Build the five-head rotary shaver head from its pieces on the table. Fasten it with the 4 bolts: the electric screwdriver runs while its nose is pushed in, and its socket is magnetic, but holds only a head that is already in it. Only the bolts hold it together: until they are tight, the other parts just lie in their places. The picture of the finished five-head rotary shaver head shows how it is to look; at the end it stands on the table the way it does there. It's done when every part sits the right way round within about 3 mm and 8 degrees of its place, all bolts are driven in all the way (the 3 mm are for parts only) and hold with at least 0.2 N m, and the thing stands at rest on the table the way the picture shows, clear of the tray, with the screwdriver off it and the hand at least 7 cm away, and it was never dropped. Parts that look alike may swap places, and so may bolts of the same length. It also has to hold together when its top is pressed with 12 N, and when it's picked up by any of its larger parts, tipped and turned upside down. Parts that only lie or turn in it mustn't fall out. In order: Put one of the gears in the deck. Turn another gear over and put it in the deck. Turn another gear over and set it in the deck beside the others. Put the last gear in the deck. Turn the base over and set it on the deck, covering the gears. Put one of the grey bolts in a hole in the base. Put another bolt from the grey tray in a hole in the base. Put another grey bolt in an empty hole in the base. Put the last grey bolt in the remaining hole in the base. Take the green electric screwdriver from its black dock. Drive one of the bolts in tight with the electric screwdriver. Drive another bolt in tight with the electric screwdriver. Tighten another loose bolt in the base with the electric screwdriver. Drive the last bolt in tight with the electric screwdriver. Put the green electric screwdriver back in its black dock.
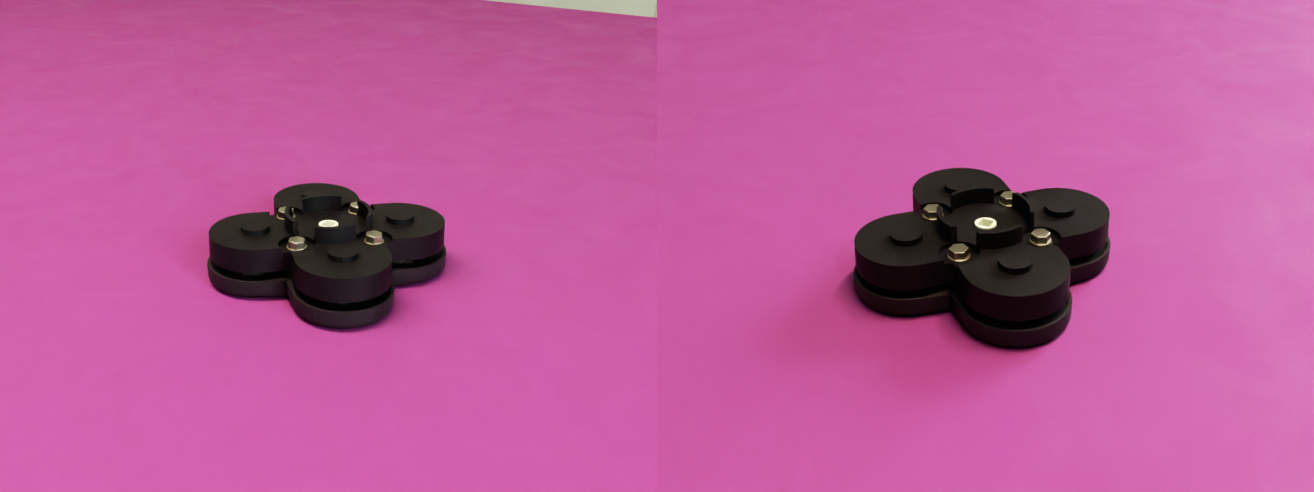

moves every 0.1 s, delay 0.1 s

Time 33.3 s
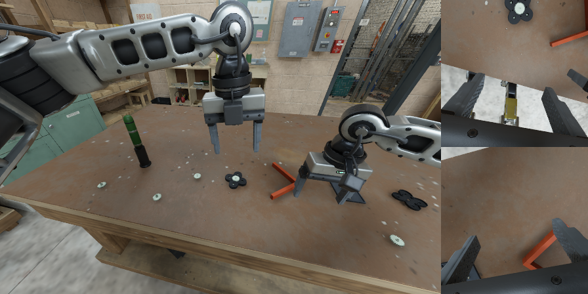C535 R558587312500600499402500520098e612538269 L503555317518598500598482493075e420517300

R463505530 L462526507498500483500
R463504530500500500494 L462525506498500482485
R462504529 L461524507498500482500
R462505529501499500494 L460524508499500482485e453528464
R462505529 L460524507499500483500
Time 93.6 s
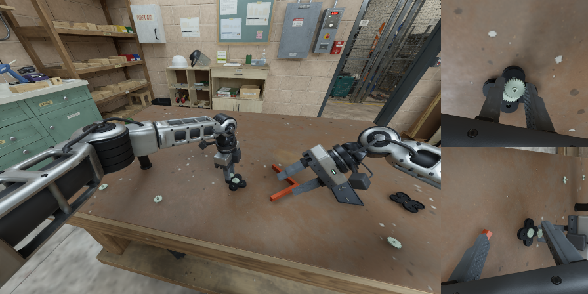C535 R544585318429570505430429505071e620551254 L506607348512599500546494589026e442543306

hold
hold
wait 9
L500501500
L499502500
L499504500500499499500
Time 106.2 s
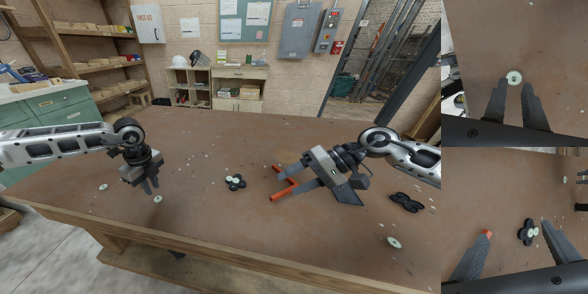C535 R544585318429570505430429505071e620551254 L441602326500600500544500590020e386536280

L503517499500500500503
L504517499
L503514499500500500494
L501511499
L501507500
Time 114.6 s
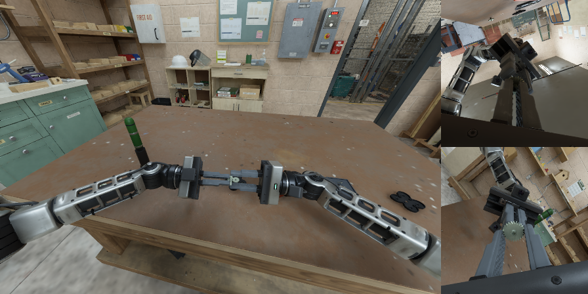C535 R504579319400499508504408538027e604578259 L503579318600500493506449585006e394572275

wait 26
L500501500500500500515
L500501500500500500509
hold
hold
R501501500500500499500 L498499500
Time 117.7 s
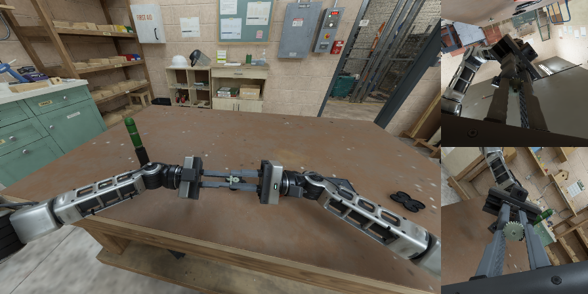C535 R504579319400499508504408538027e604578259 L503579318600500493506449586015e394572275

R504502501500499497500 L493499500
R507505505500498492500 L484500501500500501500
R508509510499498485500e506476515 L474502503500500503500
R507513515497497479500 L465504505499500508500
R505516519497496473500 L458506508498500513500
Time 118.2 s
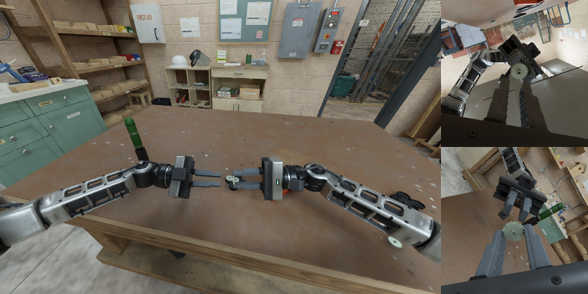C535 R507583323402519504484409539027e606570265 L493580319600506493509449586015e388568272

R504518522497496470500 L454507509497499517504
R504517524497496469500 L451508510496499520500
R504517524497496469500 L449509510496499522500
R505517524497496469500e471465535 L448510510496498522497
R506517524497497469500 L448511510496497522500
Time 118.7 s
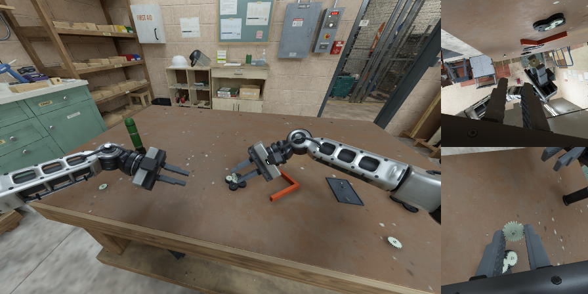C535 R509593335427568494436434540027e596552283 L467585324591540494523461589016e379553266

R507516523498497469500 L448511509497497522500
R507515523498496469500 L448510510497497522500
R507514523497496469500 L447510510497497522500e496484498
R507513522498496471500 L447511510497497523500
R507513519498496474500 L447511509498496523505
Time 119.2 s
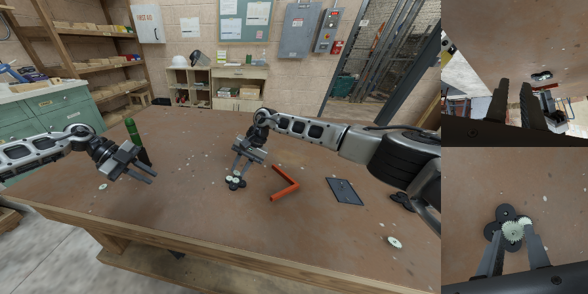C535 R513600347474596487409481537027e569540297 L438590329568573495530478593016e376545264

R506513514499497481500 L448510509498496522500
R503513508499498488500 L447508509499495522497
R502513503 L447507510499495522500
R501510501500500498500 L445507510499495522500
R500506500 L445507510500495522500
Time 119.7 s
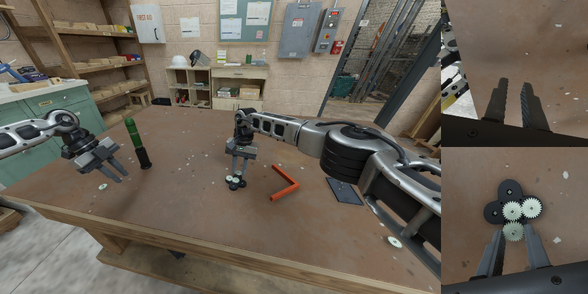C535 R515606352495599486406500535027e554541298 L409595334535594497527493596019e376542264

L445506511501495522500
L450507510501495520500
L459510508500496517504
L471511505500497513500
L485510503501499507497
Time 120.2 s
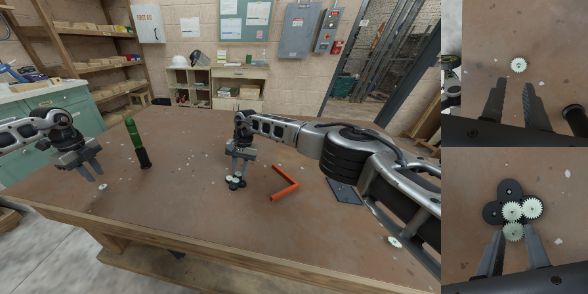C535 R515607352495599486406500535027e554541298 L385599338503600499520500598023e377541266

L494508501501500503500
hold
hold
hold
hold
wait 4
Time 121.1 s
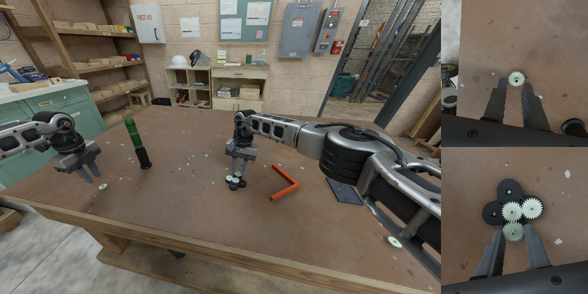C535 R515607352495599486406500535027e554541298 L384601338500600500520500598020e377542266

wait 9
R500502501
R500504503
R500505503500500499500
R500504501
R501502501
R501501502
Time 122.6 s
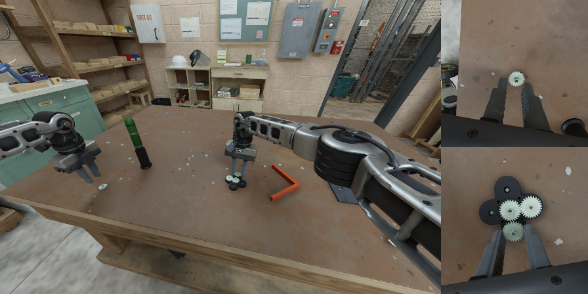C535 R515609352496599486406501535027e552543298 L384601338500600500520500598020e377542266

R500501502
R500500502502500499500
R500500501505500498500
R500500500507500497500
R500500499508500497500
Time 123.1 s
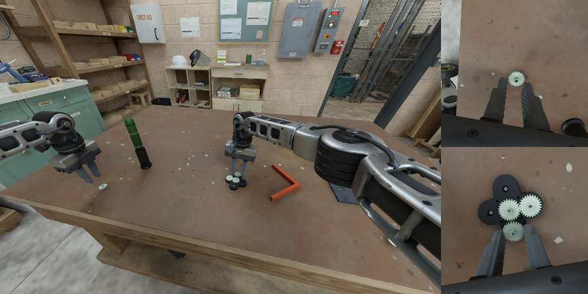C535 R515609353498600490406501535027e554542298 L384601338500600500520500598020e377542266

R499501498509500497500
hold
R500500499502500500500
hold
hold
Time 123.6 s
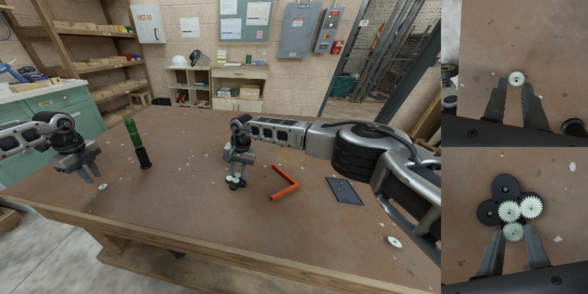C535 R515609352501600500406501535027e559540298 L384601338500600500520500598020e377542266

hold
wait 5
L501502500
L502506501
R500501500 L503511501500500500503
R500502500 L504516502
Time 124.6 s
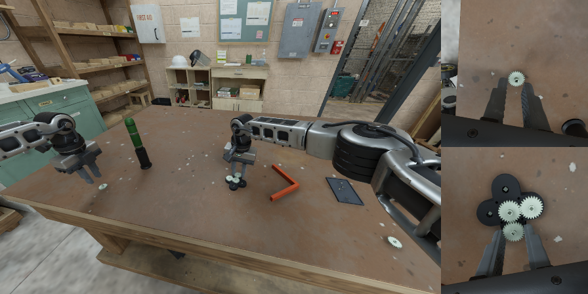C535 R515609352501600500406501535027e559540298 L385602338500600500520500598020e377543267

L504517502500500500495
R500502500 L503515501e502501503
L502512500
L501508500
L500506500
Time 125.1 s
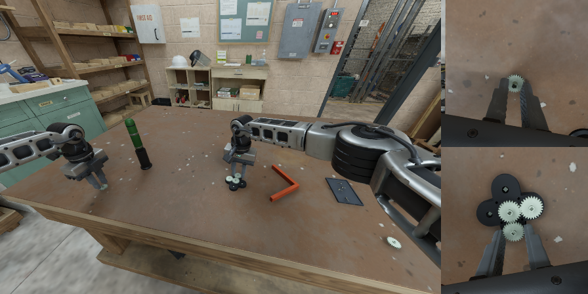C535 R515610353501600500406501535027e559540298 L386611339500600500520500598017e378545268

hold
L500501500500500500503
R500502500500500500515 L500500500500500500483
R500502500500500500507
L500500500
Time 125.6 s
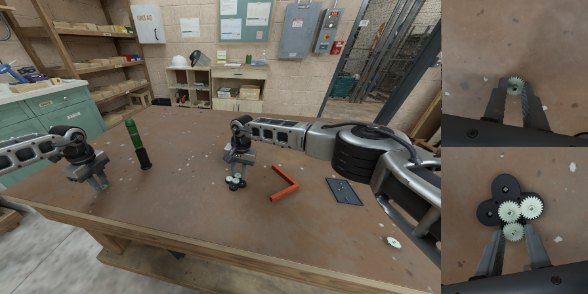C535 R515610352501600500406501535042e559541298 L386612339500600500520500598007e378545268

hold
R500499500
R500496500 L500496500
R500493500 L500492500
R501488500 L500486500
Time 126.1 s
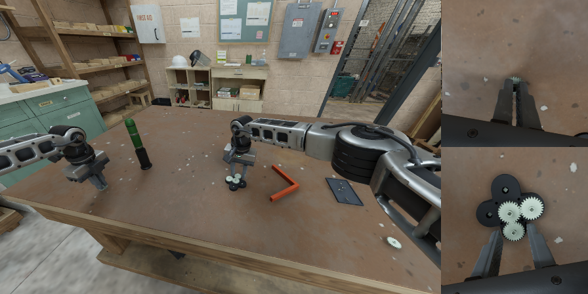C535 R514610352501600500406501535034e559540298 L386611339500600500520500598006e378544268

R501485500 L500483500
R501486500 L500485500
R500490500 L501490500
R500495500 L501495500
hold
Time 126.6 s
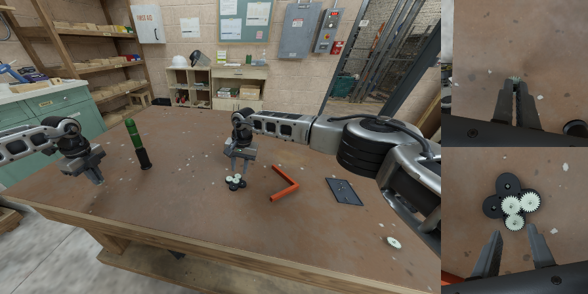C535 R515603353501600500406501535034e560537298 L386604338500600500520500598006e377543267

hold
hold
hold
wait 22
R499499498500502502500 L506499499500501498500
R499498495500505506500 L515498498500503495500
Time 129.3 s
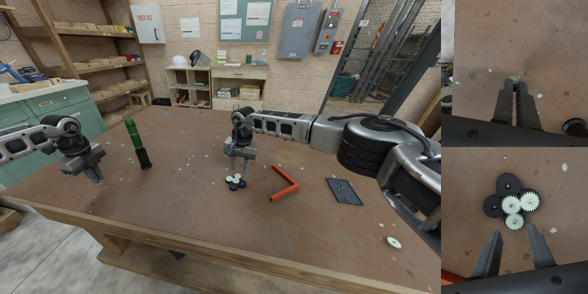C535 R515603352500600500407500536034e561537298 L387604338501600500520500598006e377543267

R499496491500509513500 L529496495500506489500
R499494487500513519504 L541494493499508485500
R499491483499516522500 L550492491500509482500
R498489481497517524500 L554492491501510480500
R497488481495516525500 L553491490501510479500
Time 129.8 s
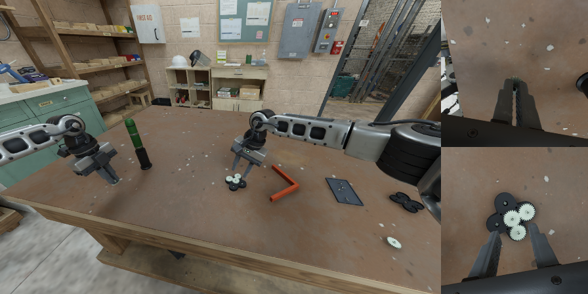C535 R514599345467594502423472557038e582539293 L409600335528596498533492594006e377544266

R498489482494516525500 L553490490502510479500
R499489482492515525500e537514477 L552490490503509479500
R500489481491514525500 L552489491504509479500e500503500
R500488482490513525500 L552489490504509479500
R500486482489512526500 L554486490505508479500
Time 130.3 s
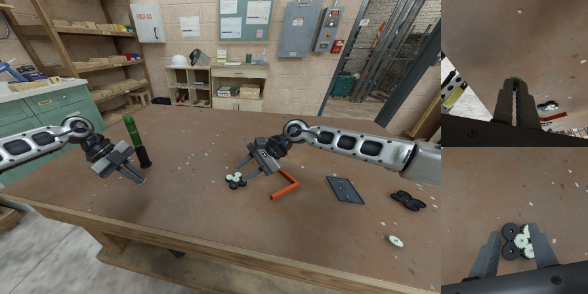C535 R513592335429571505460455579038e601546280 L437594330561579496542472586006e377545266

R500489481488511525500 L553490490505507479500
R500487482488509525504 L552487492506507479500
R501486481487508526500 L552487492507506479500
R502486481485507526500 L551488491507506479500
R502486482485505525500 L552488491508505479500e509516508
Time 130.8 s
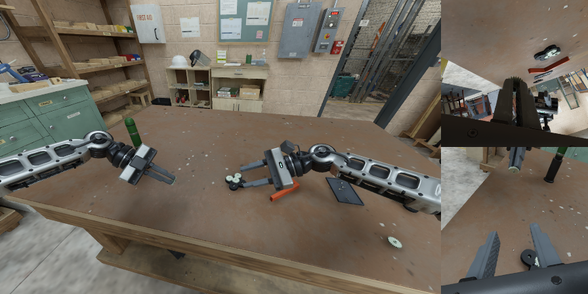C535 R514585325406533506494466594042e611558266 L465588325585552494537447576006e379553268

R501486482486503525500 L552487492508504479500
R497489485488502522500 L551488491508504479500
R493492489490501517503 L550488491508503479500
R490495494494500510500 L547488492508502479500
R490497498497500504495 L544488492508501481500
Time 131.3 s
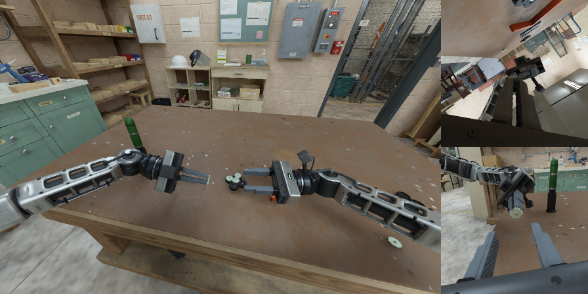C535 R512580318400501507507486599045e611569258 L492581321598517493517425564006e388566273

R493499500499500501500 L535491493507500485500
L524493495505500490500
L512497498502500495500
L504499499500500498500
R499500500
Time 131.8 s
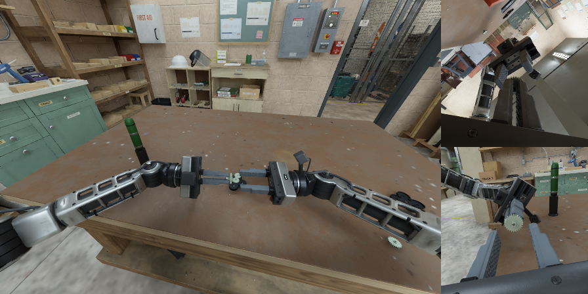C535 R510579318400500507507487599040e610569259 L503578319600501494504419559006e395575274

L500500500
hold
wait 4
R499500500
R497500500
R493500500500499500500
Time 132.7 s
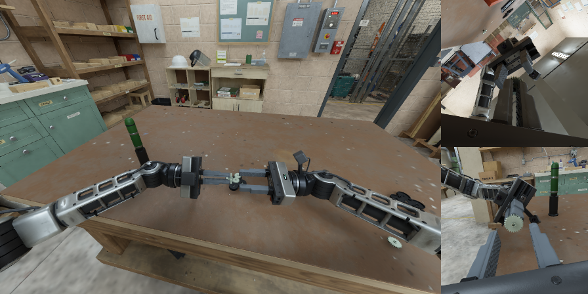C535 R510579318400500507507487599040e610569259 L504578319600501493504419559006e395575274

R490499500501499499500
R489499500501499499500
R489500500
R491501500
R494500501500500499500
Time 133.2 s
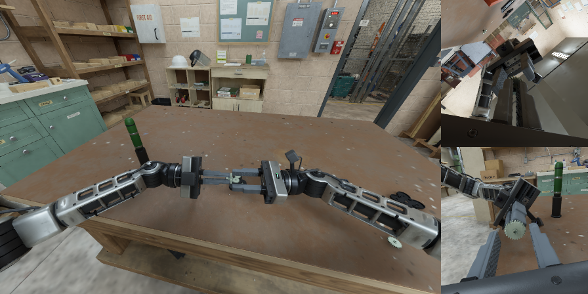C535 R504579318400501505505486599040e607570262 L504578319600501493504419559006e395575274

hold
R498500500
hold
R499500499500500500460
hold
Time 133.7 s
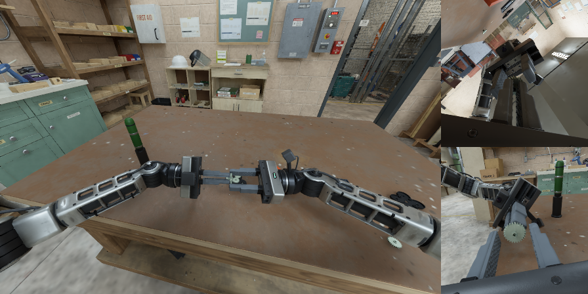C535 R503579319400502506505486599028e607570263 L503578319600501493505419559006e395575274

hold
hold
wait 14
L501500501500500500514
L501500501500500500510
R499500499 L501499500
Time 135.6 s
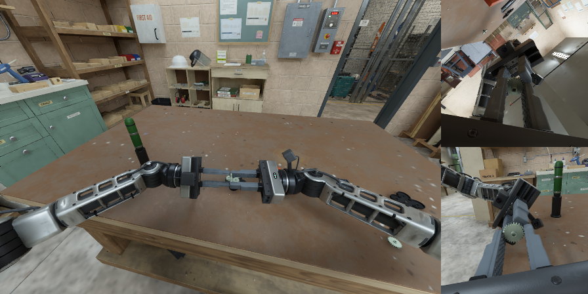C535 R503579318400502506505486599027e607570263 L503578319600501493504419559016e395575274

R502500501500499499500 L497500499
R505502502499500497500 L491500500e494495498
R508506506496501491500 L481501502501500503500
R509509509493502485500 L472503503502500507500
R509513513492503479500 L466505504503501513500
